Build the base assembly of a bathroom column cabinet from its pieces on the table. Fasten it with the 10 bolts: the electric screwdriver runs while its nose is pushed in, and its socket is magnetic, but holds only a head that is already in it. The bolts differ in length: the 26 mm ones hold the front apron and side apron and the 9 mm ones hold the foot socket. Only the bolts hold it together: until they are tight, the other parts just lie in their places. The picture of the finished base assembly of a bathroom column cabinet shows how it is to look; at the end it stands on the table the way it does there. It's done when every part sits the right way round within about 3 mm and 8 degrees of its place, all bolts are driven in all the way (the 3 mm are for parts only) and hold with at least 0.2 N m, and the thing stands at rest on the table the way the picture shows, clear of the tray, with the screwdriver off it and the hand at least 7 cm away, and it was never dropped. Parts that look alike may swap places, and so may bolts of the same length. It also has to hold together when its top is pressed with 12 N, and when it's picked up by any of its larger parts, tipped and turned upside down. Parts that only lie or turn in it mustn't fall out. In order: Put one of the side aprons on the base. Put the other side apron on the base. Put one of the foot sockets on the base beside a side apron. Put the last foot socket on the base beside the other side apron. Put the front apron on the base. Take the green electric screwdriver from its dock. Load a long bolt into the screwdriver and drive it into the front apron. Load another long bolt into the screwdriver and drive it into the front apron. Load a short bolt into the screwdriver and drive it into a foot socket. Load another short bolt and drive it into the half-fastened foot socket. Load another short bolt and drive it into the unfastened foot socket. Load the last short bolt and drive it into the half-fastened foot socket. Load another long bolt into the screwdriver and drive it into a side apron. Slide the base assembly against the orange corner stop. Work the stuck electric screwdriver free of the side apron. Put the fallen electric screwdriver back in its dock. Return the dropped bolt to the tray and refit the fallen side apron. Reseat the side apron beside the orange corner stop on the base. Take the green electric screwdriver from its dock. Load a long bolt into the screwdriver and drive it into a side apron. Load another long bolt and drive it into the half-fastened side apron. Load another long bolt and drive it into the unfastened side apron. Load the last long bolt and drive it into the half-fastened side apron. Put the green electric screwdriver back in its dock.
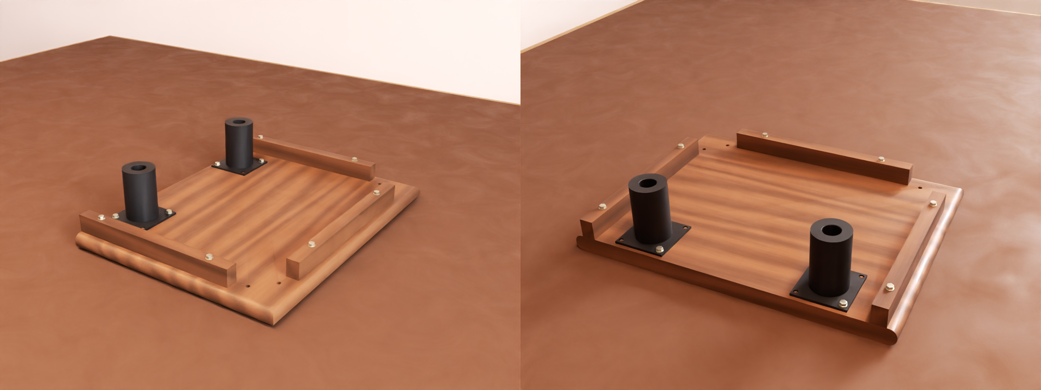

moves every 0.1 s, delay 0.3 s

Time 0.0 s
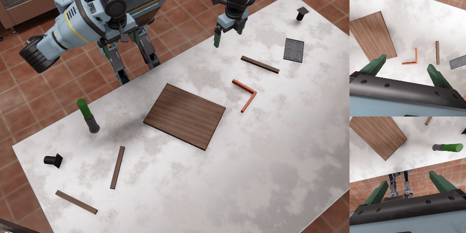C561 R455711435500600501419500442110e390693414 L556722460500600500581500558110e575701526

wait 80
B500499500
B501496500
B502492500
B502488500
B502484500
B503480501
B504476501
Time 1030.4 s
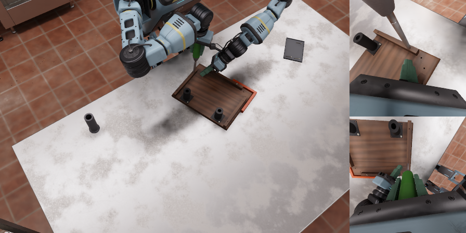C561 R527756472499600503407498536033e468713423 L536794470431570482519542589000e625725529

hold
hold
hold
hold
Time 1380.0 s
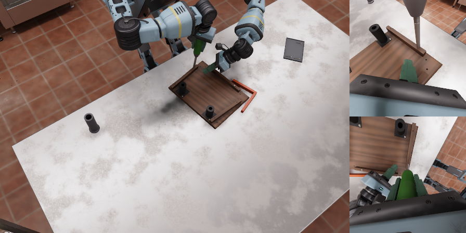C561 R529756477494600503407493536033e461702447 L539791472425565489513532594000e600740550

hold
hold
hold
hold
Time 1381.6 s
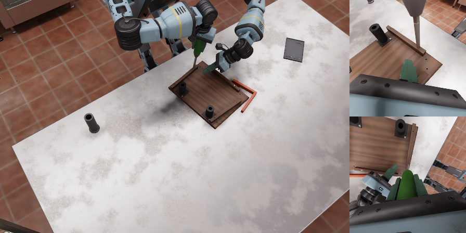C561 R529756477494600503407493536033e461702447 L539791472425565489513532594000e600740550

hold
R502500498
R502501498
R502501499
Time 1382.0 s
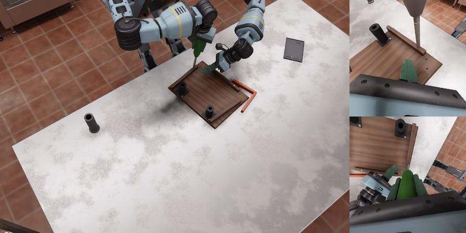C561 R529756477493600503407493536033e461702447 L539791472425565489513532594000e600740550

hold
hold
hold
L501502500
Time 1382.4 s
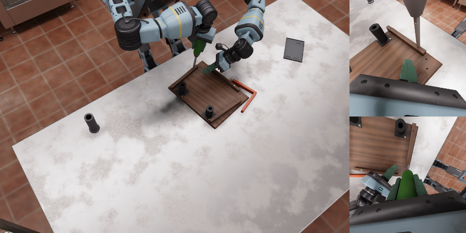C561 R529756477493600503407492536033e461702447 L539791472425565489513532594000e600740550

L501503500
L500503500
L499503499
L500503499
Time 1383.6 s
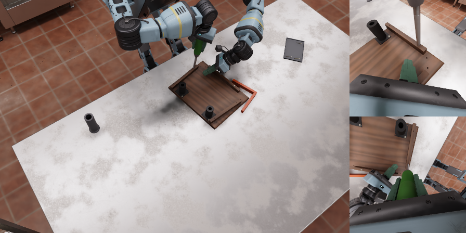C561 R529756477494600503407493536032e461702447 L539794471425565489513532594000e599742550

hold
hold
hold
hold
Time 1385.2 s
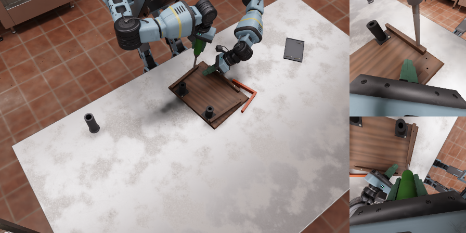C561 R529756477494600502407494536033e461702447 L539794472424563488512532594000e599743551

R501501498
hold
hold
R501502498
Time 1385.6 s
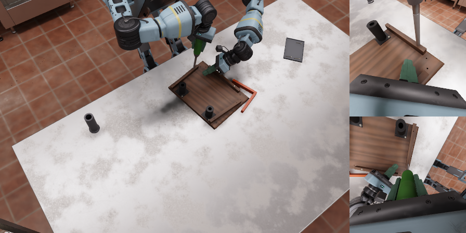C561 R529756477494600502407494536033e461702447 L539794472424563488512532594000e599743551

R501501498
hold
hold
hold
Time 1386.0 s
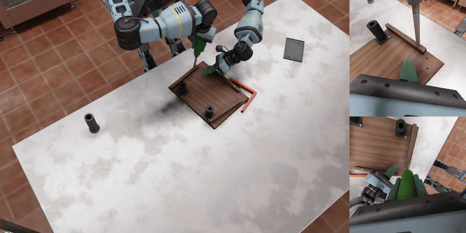C561 R529756477494600503407493536033e461702447 L539794472423563488512532594000e599743551

hold
hold
hold
L501510500
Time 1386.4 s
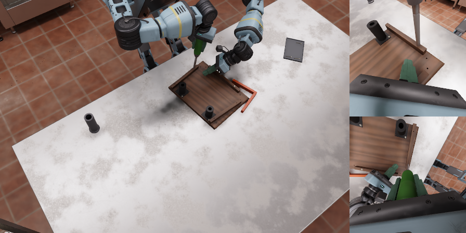C561 R529756477494600503407493536033e461702447 L539794471423563488512532594000e599743551

L501511500
hold
R500502499 L500512500
R500501499 L500513501
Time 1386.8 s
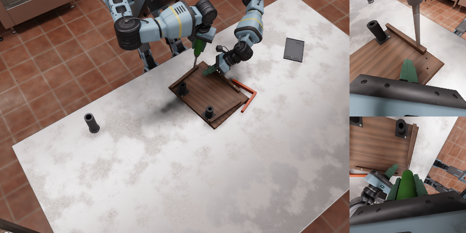C561 R529756477494600502407494536033e461702447 L539794471424563488512532594000e599743551

hold
hold
hold
hold
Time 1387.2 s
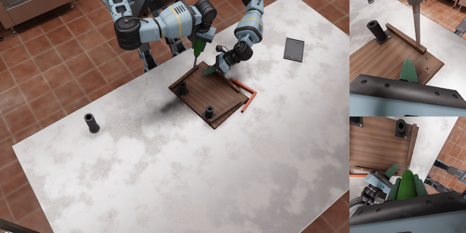C561 R529756477494600502407494536033e461702447 L539794471424563488512533594000e599743551

hold
hold
hold
hold
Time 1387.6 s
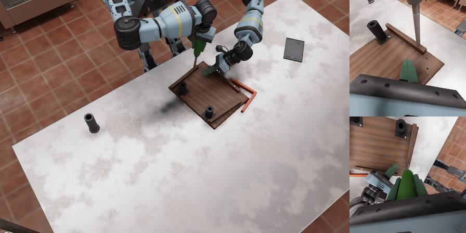C561 R529756477495600502407494536033e461702447 L539794471424563488512533594000e599743551

hold
hold
hold
hold
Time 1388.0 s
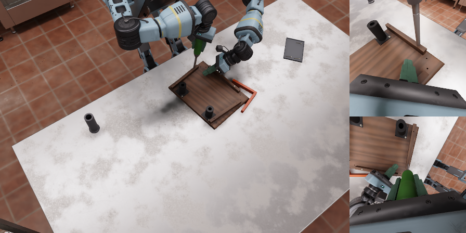C561 R529756477494600502407494536033e461702447 L539794471424563488512533594000e599743551

hold
hold
R500503499
R501502498
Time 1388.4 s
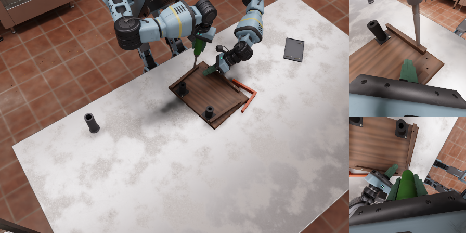C561 R529756477494600502407494536033e461702447 L539794471424563488512533594000e599743551

hold
hold
hold
hold
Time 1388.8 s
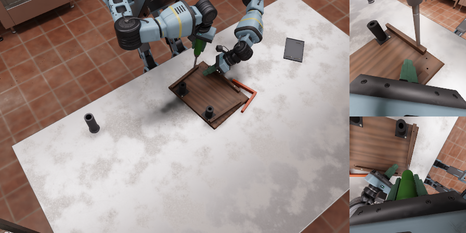C561 R529756477494600502407494536033e461702447 L539794471424563488512533594000e599743551

hold
R501502498
R500502499
R500501498
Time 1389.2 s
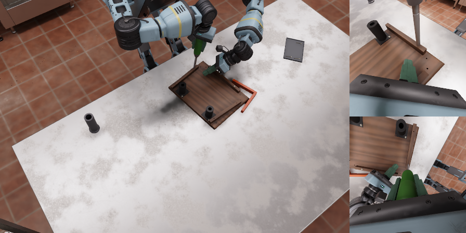C561 R529756477495600502407494536033e461702447 L539794472424563488512533594000e599743551

hold
hold
hold
hold
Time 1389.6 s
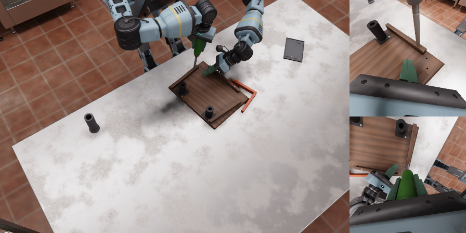C561 R529756477495600502407494536033e461702447 L539794472424563488512533594000e599743551

hold
hold
hold
hold
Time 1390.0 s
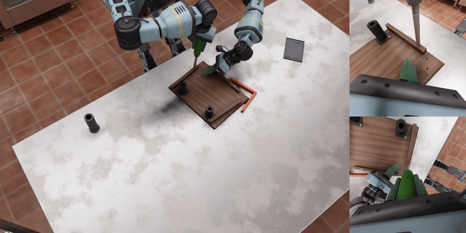C561 R529756477494600502407494536033e461702447 L539794472424563488512533594000e599743551

hold
hold
hold
hold
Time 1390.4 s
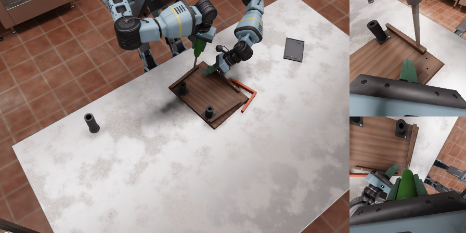C561 R529756477495600502407494536033e461702447 L539794472424564488512533594000e599743551

hold
hold
hold
hold
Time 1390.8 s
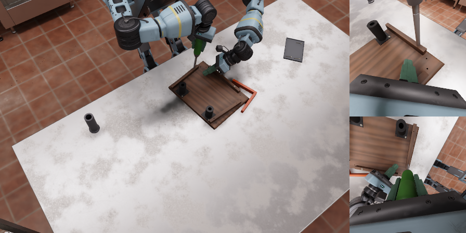C561 R529756477495600502407494536033e461702447 L539794472424563488512533594000e599743551

R500502499
hold
hold
hold
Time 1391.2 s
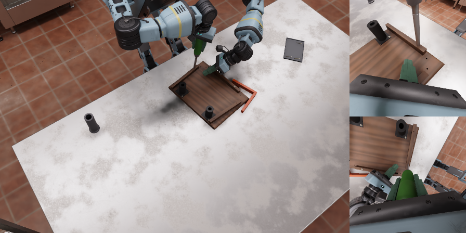C561 R529756477494600502407494536033e460702447 L539794472424563488512533594000e599743551

hold
R500500498
R500500498
R501499498
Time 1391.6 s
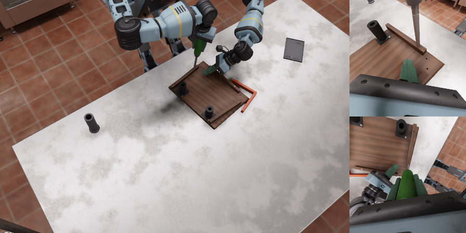C561 R529756477495600502407495536033e461702447 L539794472424563488512533594000e599743551

hold
R500499499
hold
hold
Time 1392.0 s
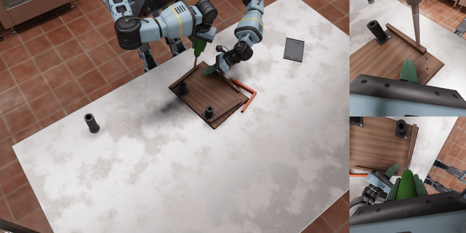C561 R529756477494600502407494536033e461702447 L539794472424563488512533594000e599743551

hold
hold
hold
hold
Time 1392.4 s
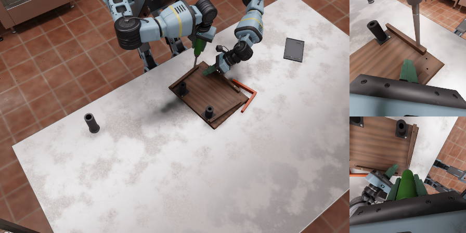C561 R529755477494600502407494536033e461702447 L539794472423563488512533594000e599743551

hold
hold
hold
hold
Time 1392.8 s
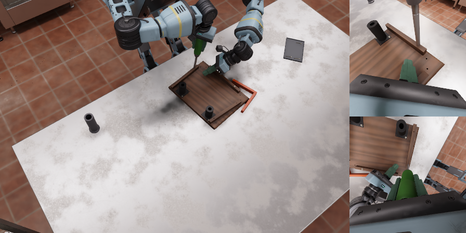C561 R529755477494600502407494536033e461702447 L539794472424563488512533594000e599743551

hold
hold
hold
hold
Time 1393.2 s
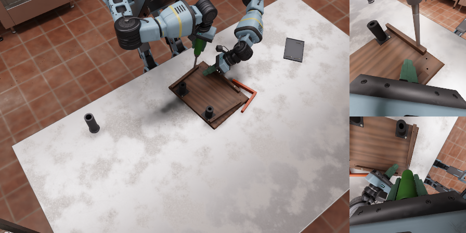C561 R529755477494600502407494536033e461702447 L539794472424563488512533594000e599743551

hold
hold
R500499498
R500499499
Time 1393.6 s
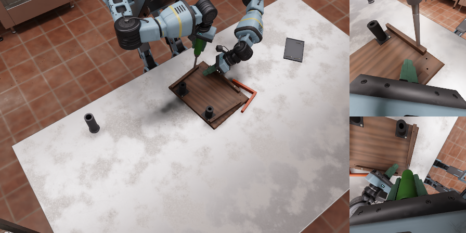C561 R529755477494600502407494536033e461701447 L539794471423563488512533594000e599743551

R500498499
hold
hold
R500498499
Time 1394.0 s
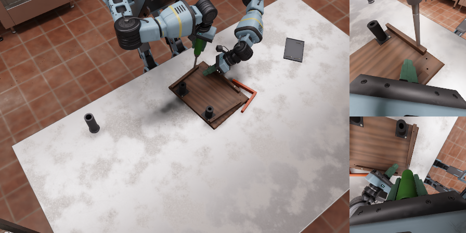C561 R529755477494600502407494536033e461702447 L539794471423563488512533594000e599743551

hold
hold
hold
hold
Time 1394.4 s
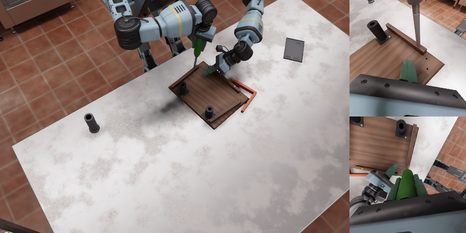C561 R529755477494600502407494536033e461701447 L539794471424563488512533594000e599743551

hold
hold
hold
hold
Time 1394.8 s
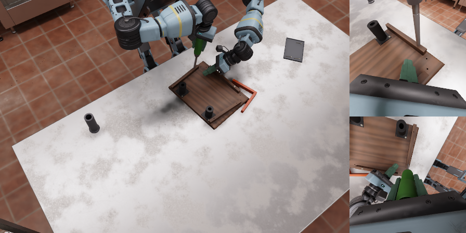C561 R529755477494600502407494536033e461701447 L539794471424563488512533594000e599743551

hold
hold
hold
R501501498
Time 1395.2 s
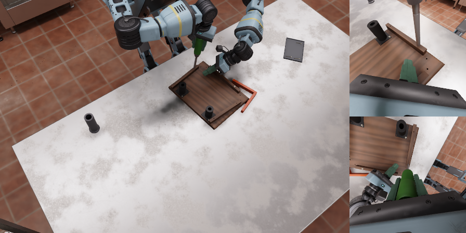C561 R529755477495600502407494536033e461701447 L539794471424563488512533594000e599743551

R500500499
Re498496500
hold
R500499499
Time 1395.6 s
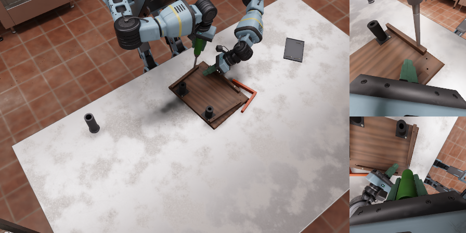C561 R529755477494600502407494536033e461701447 L539794471424563488512533594000e599743551

hold
R500498498
R501498498
hold
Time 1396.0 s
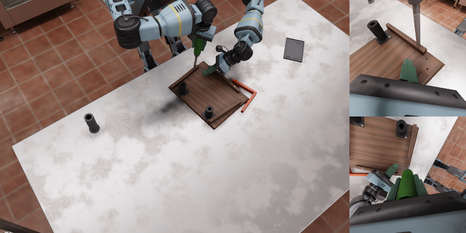C561 R529755477494600502407494536033e461700447 L539794471424563488512533594000e599742551

hold
R500498499
hold
hold
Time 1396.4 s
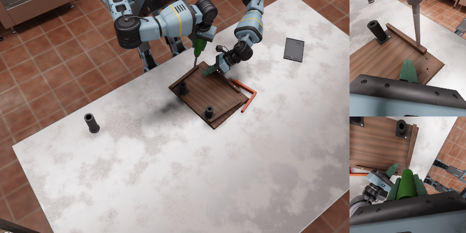C561 R529754477494600502407494536033e461700447 L539794471424563488512533594000e599742551

hold
hold
hold
hold
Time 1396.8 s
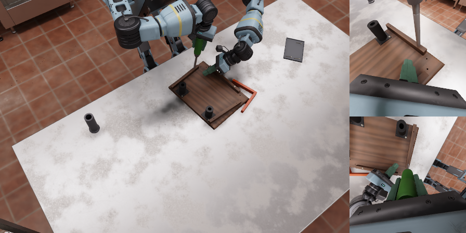C561 R529754477495600502407494536033e461700447 L539794471424563488512533594000e599742551

hold
hold
hold
hold
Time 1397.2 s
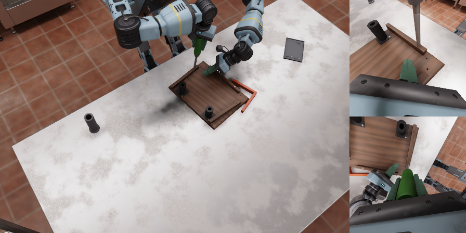C561 R529754477494600502407494536033e461700447 L539794471424563488512533594000e599743551

hold
hold
hold
hold
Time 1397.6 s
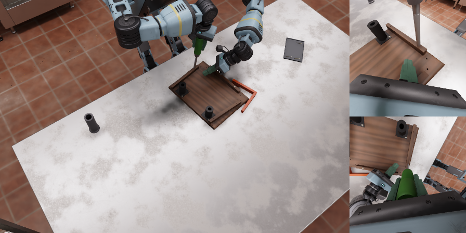C561 R529754477495600502407494536033e461700447 L539794471424563488512533594000e599743551

R499500499
R500499498
R500498499
R500498499
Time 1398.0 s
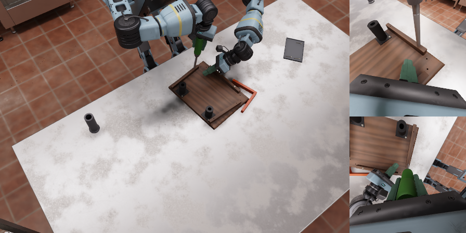C561 R529754477495600502407494536033e461700447 L539794471424563488512533594000e599743551

R500499498
R499498499
hold
R500498498
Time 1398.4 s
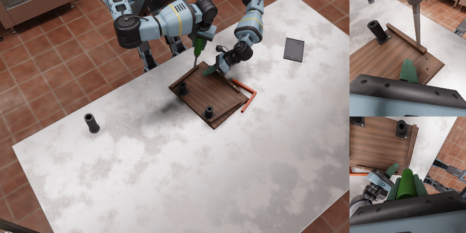C561 R529754477494600502407494536033e461700447 L539794471424563488512533594000e599742551

hold
R500499499
hold
L500513501
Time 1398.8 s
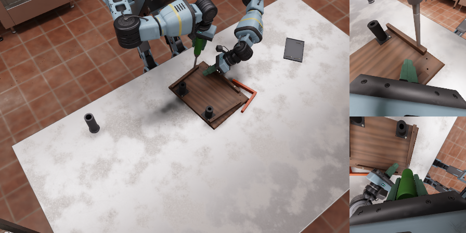C561 R529753477495600502407494536033e461700447 L539794471423563488512533594000e599743551

R500499498
hold
hold
hold
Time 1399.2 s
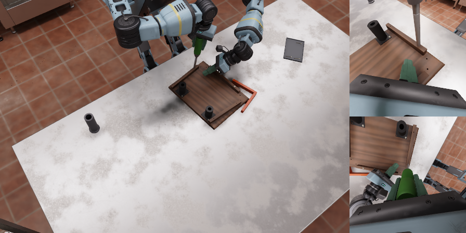C561 R529753477495600502407494536033e461700447 L539794471423563488512533594000e599743551

R500500498
R500499499
hold
hold
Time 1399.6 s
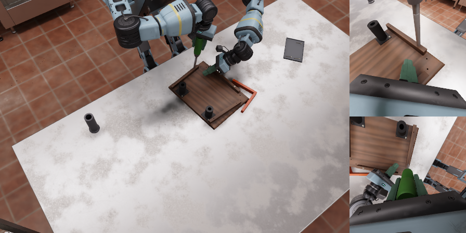C561 R529753477495600502407494536033e461700447 L539794471423563488512533594000e599743551

hold
R500501498
R499500498
hold
